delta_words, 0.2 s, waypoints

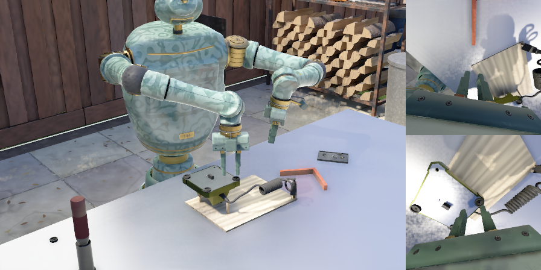R 75 733 1397, 1 99 -14, 100 -1 1, 31. L 226 711 1596, -17 99 1, -10 0 -100, 18. Base. Camera 1623, -1 40 92, 100 2 0

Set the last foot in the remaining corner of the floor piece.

R left 42 up 1 near 15 ccw 1 tipleft 1 L left 1 near 1 tipaway 0 close 1 B500501500
